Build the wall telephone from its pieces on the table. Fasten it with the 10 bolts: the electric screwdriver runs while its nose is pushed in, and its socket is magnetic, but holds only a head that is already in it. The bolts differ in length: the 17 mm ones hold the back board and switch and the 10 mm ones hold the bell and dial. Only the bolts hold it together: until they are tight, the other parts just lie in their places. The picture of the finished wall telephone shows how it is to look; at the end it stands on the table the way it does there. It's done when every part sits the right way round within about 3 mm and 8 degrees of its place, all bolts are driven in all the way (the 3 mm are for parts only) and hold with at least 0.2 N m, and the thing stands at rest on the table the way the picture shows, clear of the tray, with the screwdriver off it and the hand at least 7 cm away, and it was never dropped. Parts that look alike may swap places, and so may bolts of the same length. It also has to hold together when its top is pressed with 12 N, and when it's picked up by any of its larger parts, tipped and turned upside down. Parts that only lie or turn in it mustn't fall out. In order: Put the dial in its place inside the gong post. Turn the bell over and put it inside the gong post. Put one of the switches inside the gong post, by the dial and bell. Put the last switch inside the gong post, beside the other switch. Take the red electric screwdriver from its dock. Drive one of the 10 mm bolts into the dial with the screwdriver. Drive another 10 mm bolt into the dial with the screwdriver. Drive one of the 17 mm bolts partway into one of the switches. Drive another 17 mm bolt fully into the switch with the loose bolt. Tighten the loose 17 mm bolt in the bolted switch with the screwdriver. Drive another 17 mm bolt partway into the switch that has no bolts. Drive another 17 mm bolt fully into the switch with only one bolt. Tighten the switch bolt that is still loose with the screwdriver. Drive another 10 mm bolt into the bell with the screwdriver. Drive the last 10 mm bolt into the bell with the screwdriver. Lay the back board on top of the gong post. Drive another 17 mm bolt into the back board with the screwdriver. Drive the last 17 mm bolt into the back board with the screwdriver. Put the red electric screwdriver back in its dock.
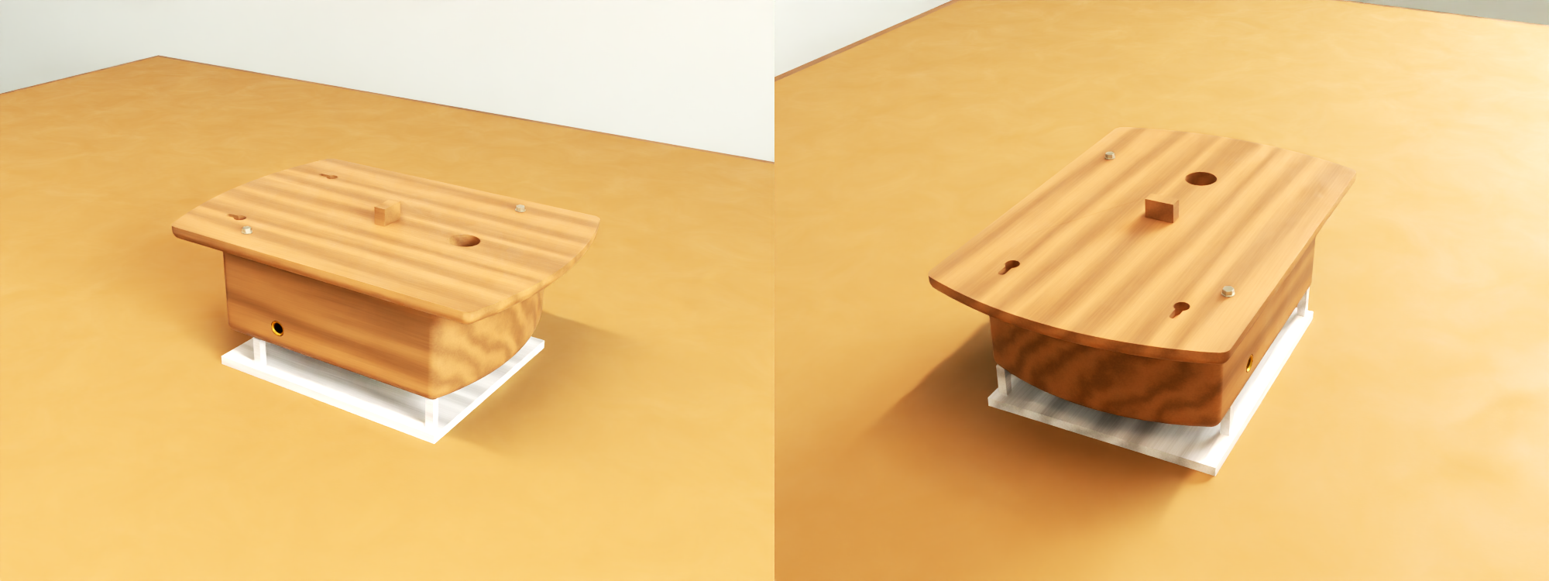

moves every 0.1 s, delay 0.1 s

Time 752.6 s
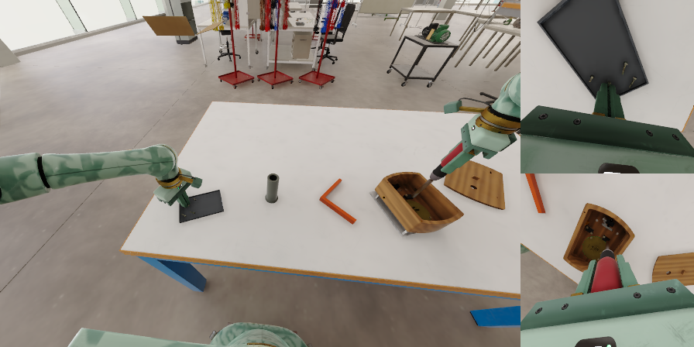C547 R630586337499600502557499582035e626546265 L434633333500600500459501409002e385550287 E506548

hold
R500505500
hold
hold
hold
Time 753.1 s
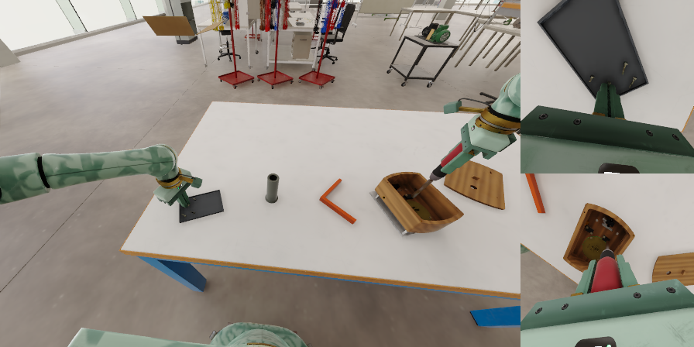C547 R630586337499600502557499582035e626546265 L434633333500600501459501409002e385550287 E506548

hold
hold
hold
hold
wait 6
R500503499500501500500
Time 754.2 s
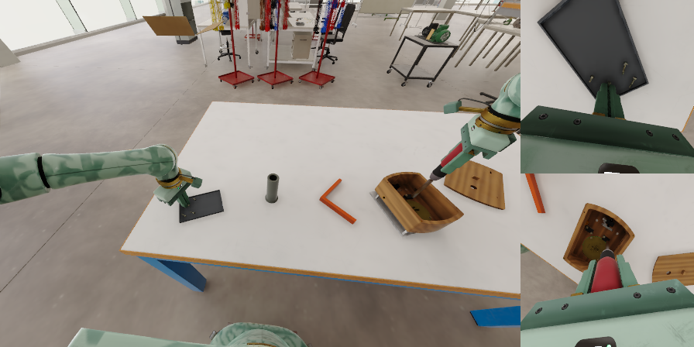C547 R630586337499600502557499582035e626546265 L434633333500600501459501409002e385550287 E506548

R498501497502501499500
R496500494504500497500
R493500490507500495500
R491501488509500493500
R491502487509500493500
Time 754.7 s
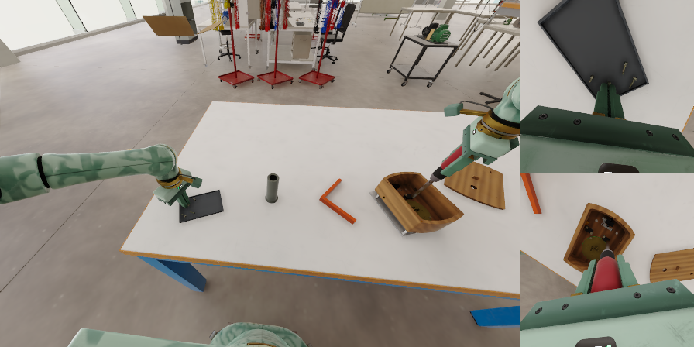C547 R627585333508599513557485581035e631547256 L434632333500600500459501409002e385550287 E506548

R491503487509500493500
R491503488508500493500
R492503490506500495500
R494502492504500496500
R496500494502500498500
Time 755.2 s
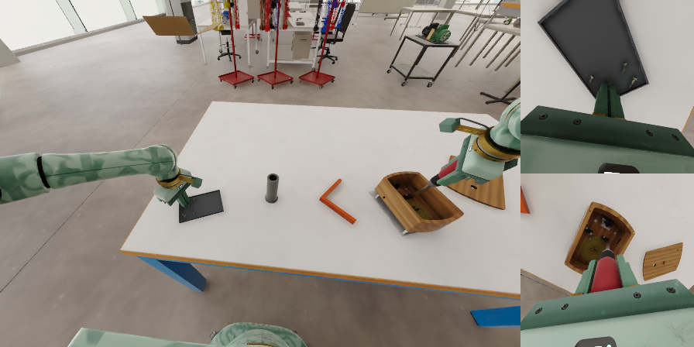C547 R623586328519594528554467577035e635547245 L434633333500600500459501409002e385550287 E506548

R498498496
R499495498
R499493499
R499492500
hold
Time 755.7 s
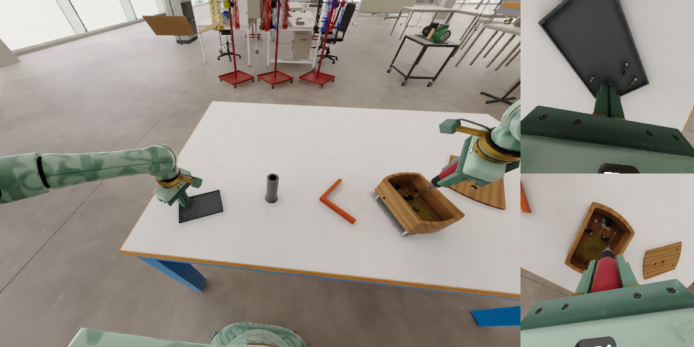C547 R622585327519594528554466577035e635547244 L433632333500600500459500409002e385550287 E506548

hold
R500499499
hold
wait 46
R500492499 L500493499500501500500
R499483500 L501483499501503500500
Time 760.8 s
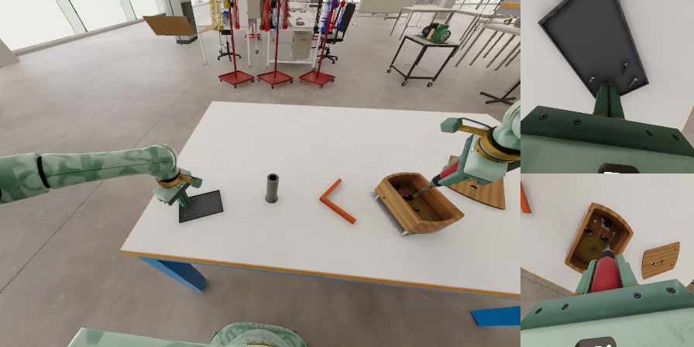C547 R622584327519594528554466577035e636546244 L434631333500600500459500409002e385550287 E506548

R499476500 L504481500503510499500
R499473499 L508487500505519498500
R497474500 L510492500508527497500
R493477500 L512495500510532497500
R482482501499500500500 L513496501511534499500
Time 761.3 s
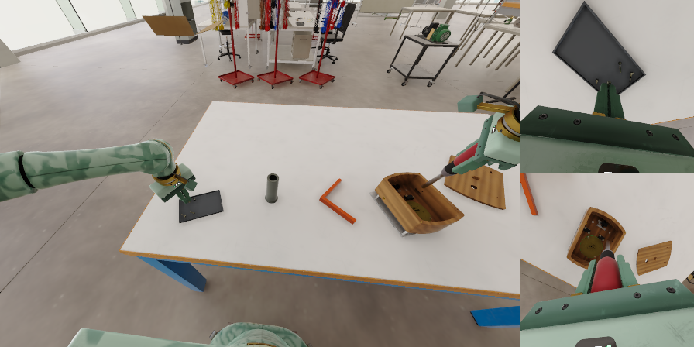C547 R621572327519594528554466577035e635543246 L437625333505599510431510428002e382548284 E506548

R469489501498500501500 L513496500512534500500e496500495
R461493502498500502500 L513495501513534501500
R457494502498500502500 L513495501513533502500
R457494502498500502500 L513495500514533503500
R457494502498500502500 L514495500515533504500
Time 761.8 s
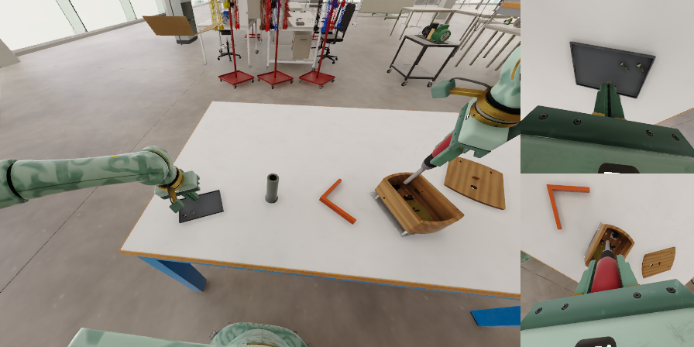C547 R602567328517595525555470578035e631541256 L445623334515595526402518488002e380549281 E506548

R457495502497500503500 L514495500515532505500
R458495502497500502500 L514495500516531506500
R457495503498500502500 L513495500517531507500
R456495503498500502500 L513495500517530509500
R457495502498500502500 L513495499518529510500e500500500
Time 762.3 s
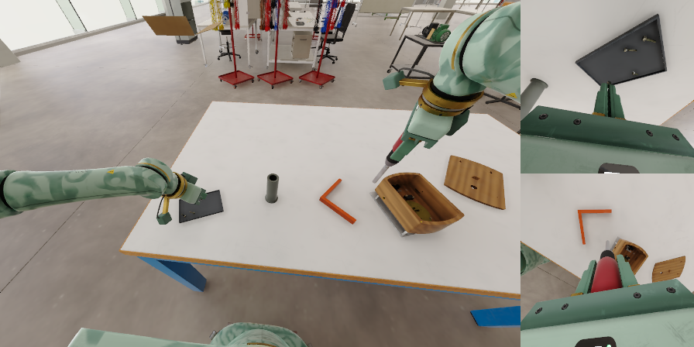C547 R578565329514597520556476579035e623535270 L452620335525587542413500550002e378551279 E506548

R458494502498499503500 L514494500519529511500
R458494502498499503500e475493523 L514494500519528512500
R457494503498500502500 L514494499519527512500
R456494502498500502500 L513494499520526513500
R456494502498500502500 L513494500521525514500
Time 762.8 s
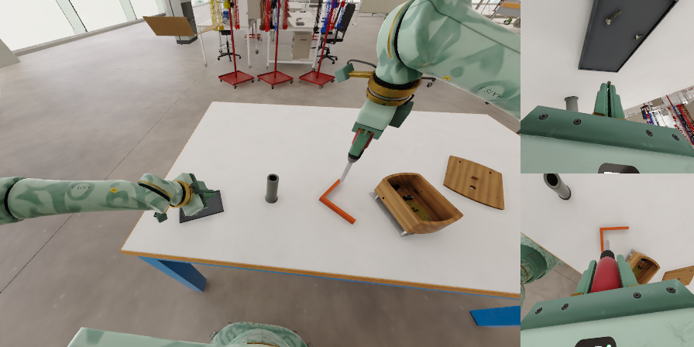C547 R555563331510598515557482580035e609530284 L460618336533576556455460580002e379552279 E506548

R457494502498500502500 L513494500521524515500
R458494502498500503500e469495517 L513494499521523516500
R458493502498500503500 L514494499522522517500
R458493502498500502500 L514494499523521518500
R457494502498500502500 L513493500523520518500
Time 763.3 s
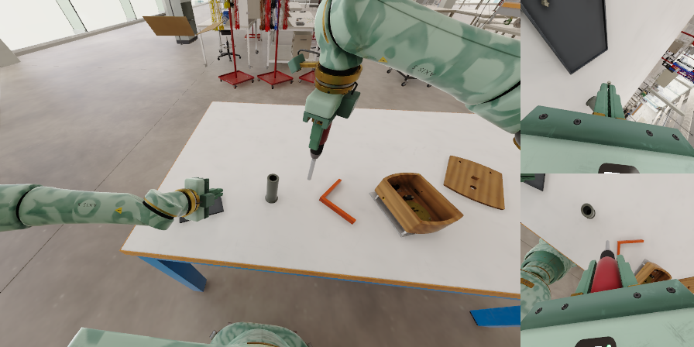C547 R529560332506599509558489581035e588524295 L469614335540560570514421560002e381555281 E506548

R457494502498499503500 L512493499523519519500
R458494501498499503500e464499509 L512493499524518520500e508502509
R458494501498500502500 L513493499525517520500
R458495502498500502500 L513493499525516521500
R457494502499500503500 L513493499525514521500
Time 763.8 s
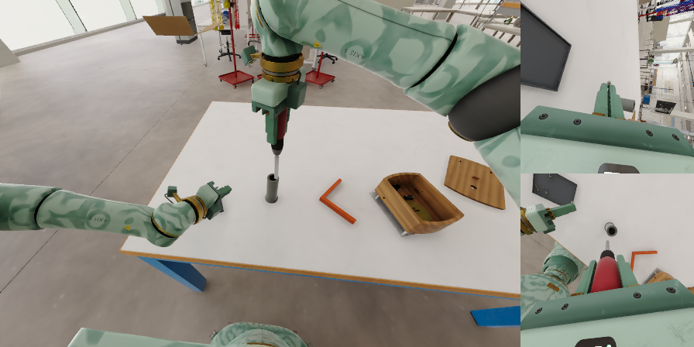C547 R505558333503600504557495582035e566521299 L476611335545542579560420509002e386557285 E505548

R460493502499500503500 L513493499525512522500e514502513
R464494502499500502500 L513494499525511522500
R472498502499500502500 L513493499525510523500
R482504501 L512493498526509523500
R492508501 L513493498526508523500
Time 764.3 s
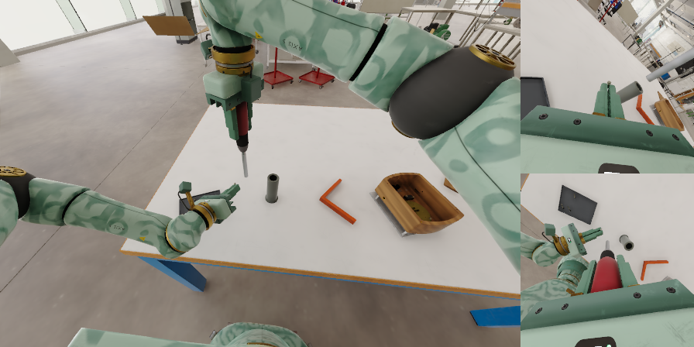C547 R488557334499600501558499582035e550520298 L482608335548525584583455466002e392558291 E506548

R498509501 L513494498525506522500e519502513
R500507500 L510495499519504518500e514503509
R501504499 L506496499512502511500e505507501
L503497499506501505500
L501499499502500502500
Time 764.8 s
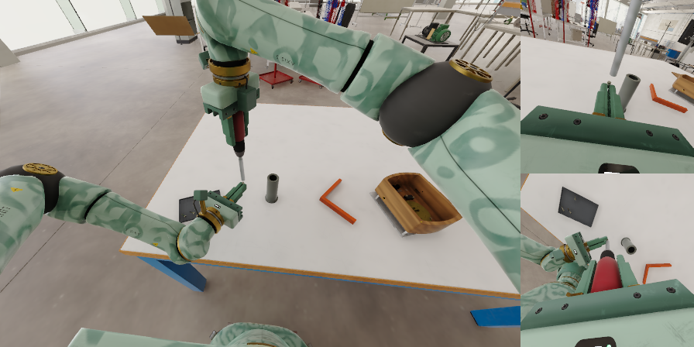C547 R487561334499600502558499582035e549523299 L488605334549511586587499451002e399561295 E506548

hold
hold
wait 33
R500499500
R499501500
R499503499
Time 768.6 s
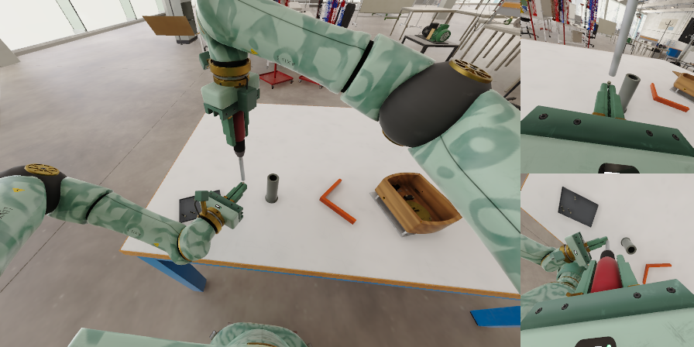C547 R487561334499600502558499582035e549523299 L488605334549511586587500451002e399561295 E506548

R499504499
R500503499 L500499499
R500501499
R501500500
hold
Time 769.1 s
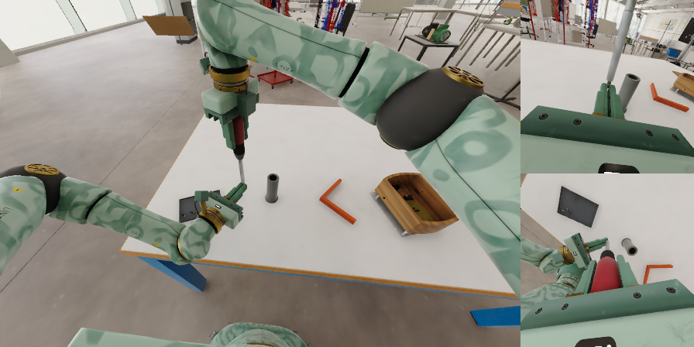C547 R486563334499600502558499582035e549525299 L488605334549511586587500451002e399561295 E506548

hold
R500498499
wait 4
R500499499
R500499498
R500501498
R501502499
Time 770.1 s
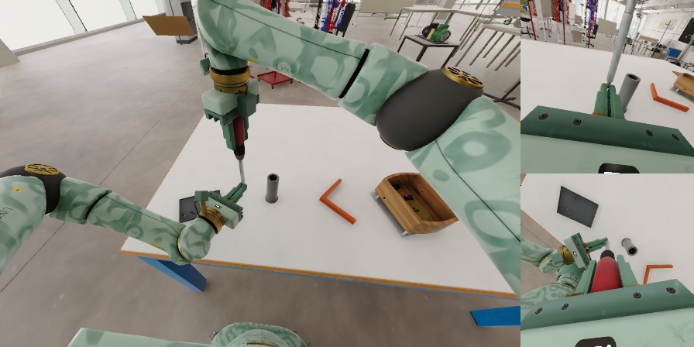C547 R486564334499600502558499582035e549525299 L488605334549511586587500451002e399561295 E506548

R501503499
R500504499
R500505499
R500506499
R500506499
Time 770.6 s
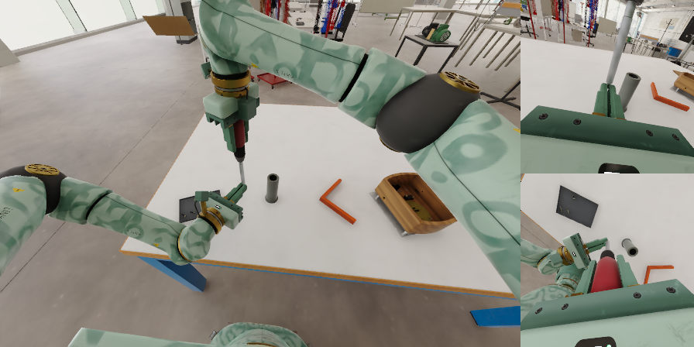C547 R487566334499600502558499582035e550526299 L488606334549511586587500451002e399561295 E506548

R500504500499500500500
hold
hold
hold
hold
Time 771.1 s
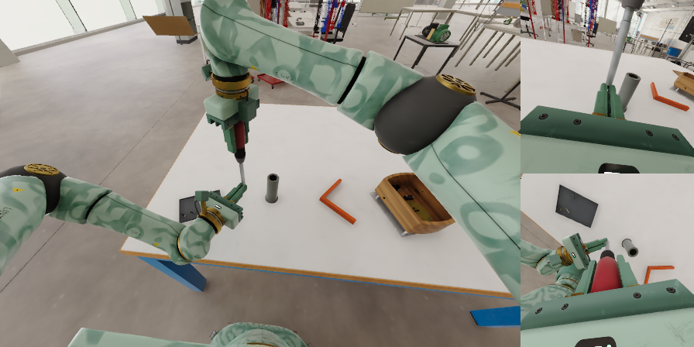C547 R487566334499600502557499582035e549527299 L488606334549511586587500451002e399561295 E506548

hold
hold
R500502498
R500501498
R500498498
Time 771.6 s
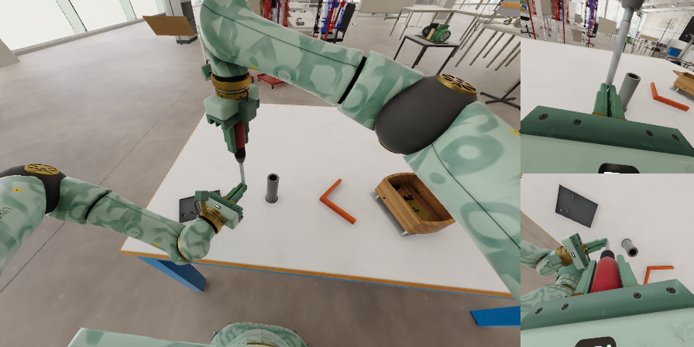C547 R487566334499600502557499582035e550527299 L488606334549511586587500451003e399561295 E506548

R499496498 L500498500501500500513
hold
R500499499
hold
hold
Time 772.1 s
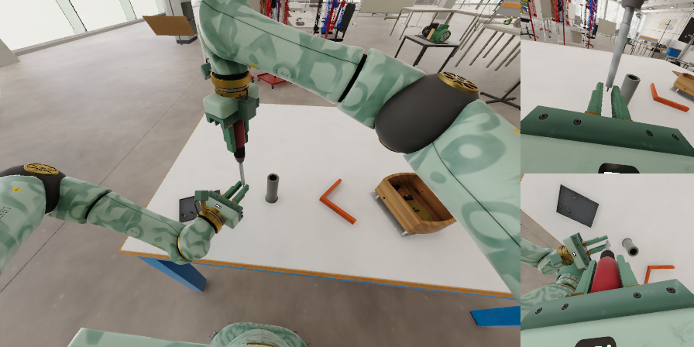C547 R487566334499600501558500582035e549526299 L488605334549510586587500451016e399561295 E506548

R500497499
R500496499
R500494499
R500492499
R500492499
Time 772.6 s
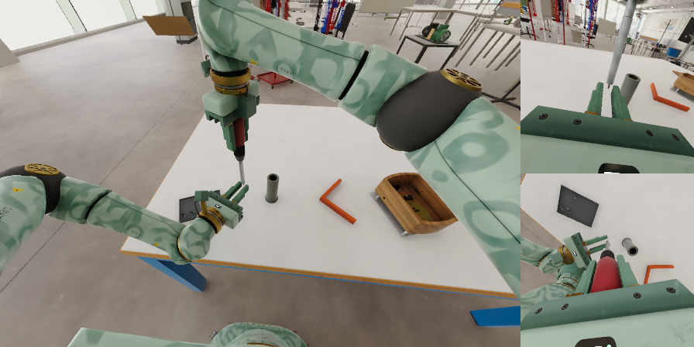C547 R486564334499600501558500582035e549525299 L488605334549511586587500451016e399561295 E506548

R500493500
R500495500
R500497499
hold
hold
hold
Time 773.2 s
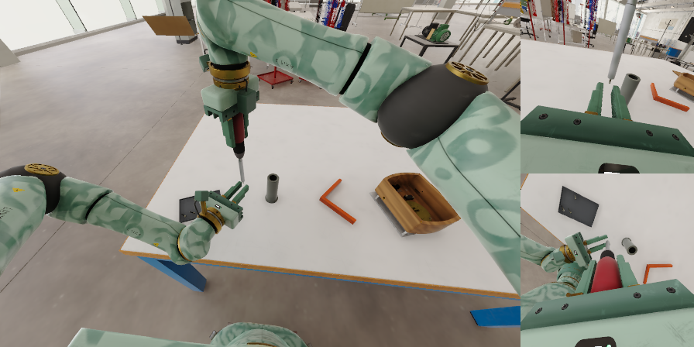C547 R486562334499600501558500582035e549524299 L488605334549511586587500451016e399561295 E506548

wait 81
L500499499500500500497
R501495499 L497499495499500499496
R503490500e501498500 L492498489498500497508
R511490500 L489500488492499492497
R523496501 L489503494484497486497
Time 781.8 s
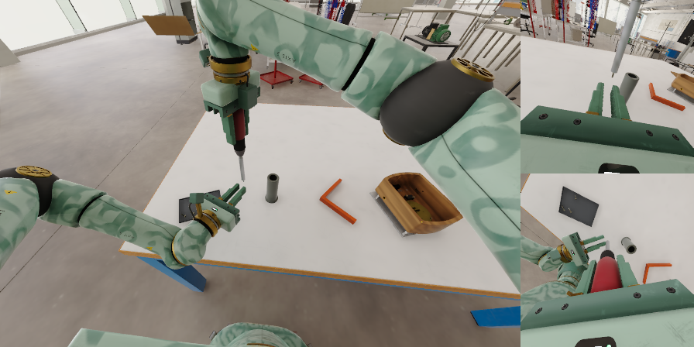C547 R488559334499600501558500582035e549523298 L485604331549512586587495451014e397560294 E505548

R532499502 L490504500479495481497
R536501502 L490505503476493478497
R537502502 L489506504475492477500
R537502502 L488506503474491478500e487492489
R537502502 L488505503475490478500
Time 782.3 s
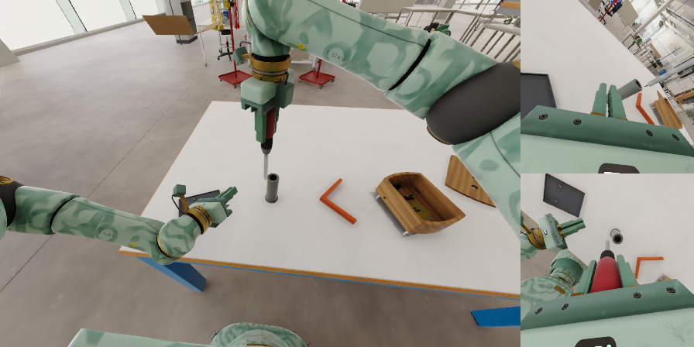C547 R506560336498600502558500582035e565524299 L479607332547530583579445475005e389560287 E506548

R537502503e530508496 L489505503476488479500
R537502503 L488507503476487480500
R537502502 L488506503476486480500
R537501501 L488506502476484480500
R537500501 L488506502476483481500e495493495
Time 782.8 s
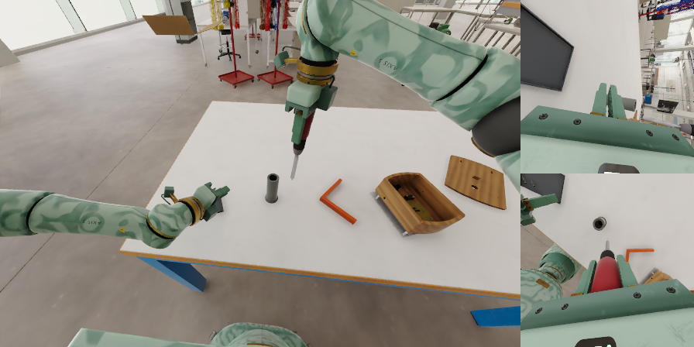C547 R526562337498600501558500582035e582527297 L472611334543548576550417525005e383557282 E506548

R537501502 L488506503477482482500
R537502503 L488506503478481482500
R537502503 L488506502478480483500
R536500502e521508490 L487505502478479484500
R536500502 L487505502478478484500
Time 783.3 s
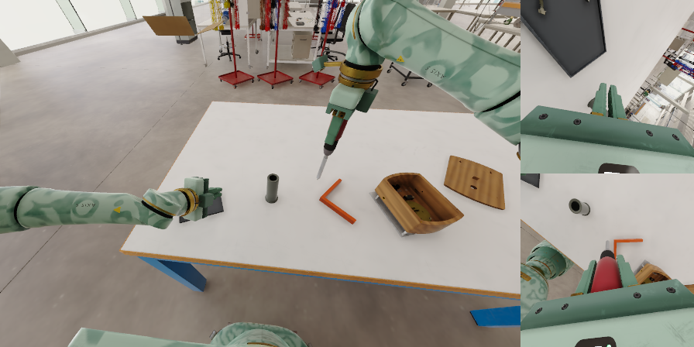C547 R547564340499600501558500582035e597530292 L466615336537565566503428570005e380555280 E506548

R537501503 L488505503479477485500e499493501
R537501503 L489504503480476486500
R537502502 L489505502480476487500
R536501502 L487506502481475488500
R536501503 L487505503481473489500
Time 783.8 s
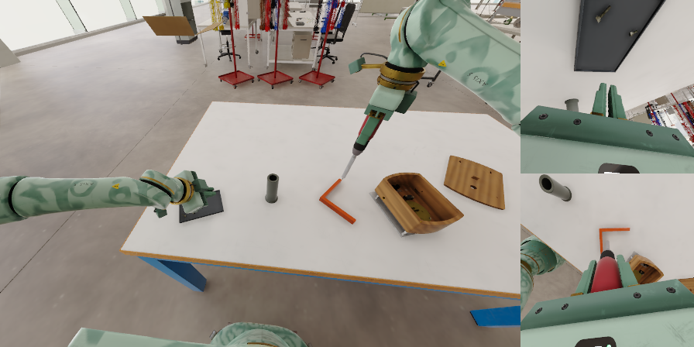C547 R567565342499600501557500582035e607534286 L459619338531579553451466580005e379553280 E506548

R536501502 L488505502481472490500
R536501502 L488505502482472491500
R537501502 L487505501483472492500e503496505
R536501502 L487504501484471492500
R536501502 L488504502485470494500
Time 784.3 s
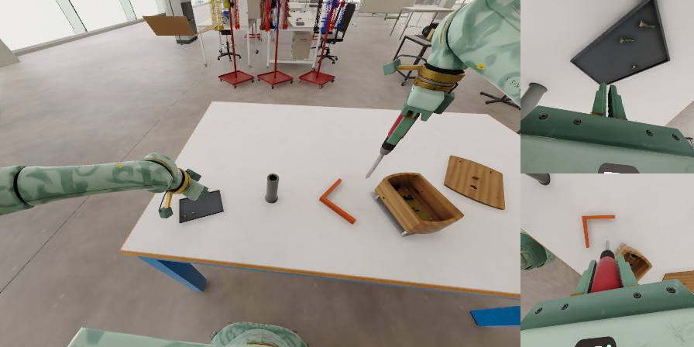C547 R587567343498600501558500582035e614536280 L452622339522590538412502547005e380552281 E506548

R537501503 L488504502485469495500
R537501503 L488504502485469496500
R536501502 L487504502486469497500
R534501501 L487504501487468498500e507495509
R532501501 L487504501487468499500
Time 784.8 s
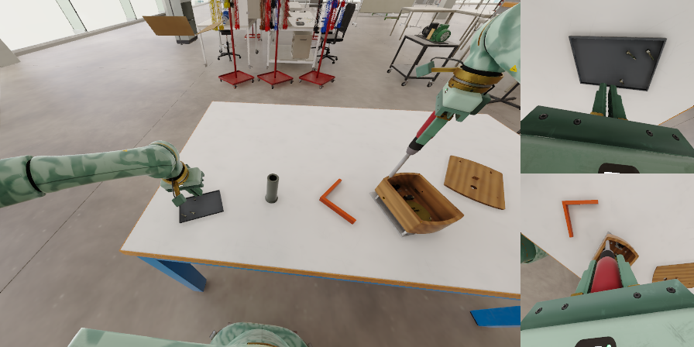C547 R608568345498600501557500582035e617537277 L445624340512597522402516486005e383551285 E506548

R527501502 L487503502488467500500
R522500502 L488504502489467502500
R517499501 L488504501490469503500
R512499500 L489502501491473503500
R507498499 L492501501494480502500
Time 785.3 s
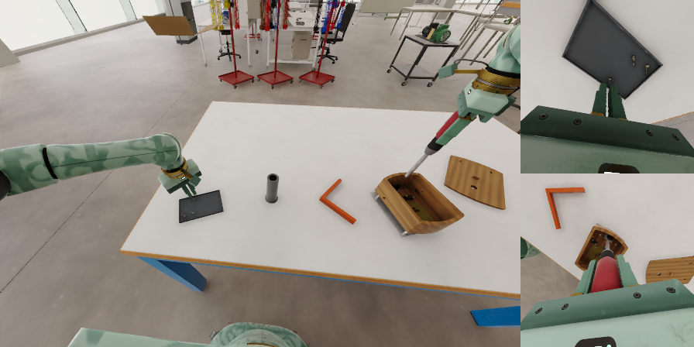C547 R621569346499600501558500582035e617538277 L437627340502600503432503426005e388549290 E506548

R504498500 L496500500497489501500
L498500499499495501500
L499500499
hold
hold
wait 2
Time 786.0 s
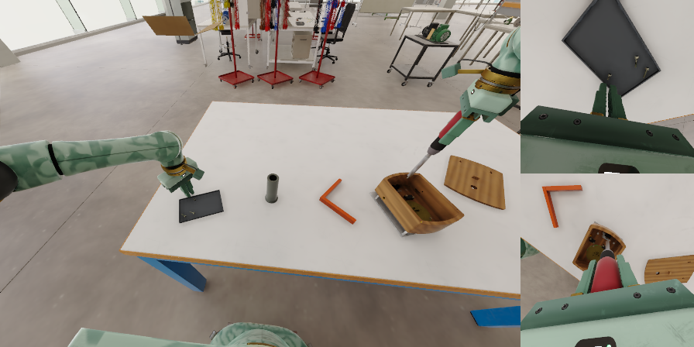C547 R622569347499600501558500582035e617538277 L436627341500600500441500419005e389548291 E506548

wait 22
R500501499
R499509498
R499518497
R499524497
R499524499
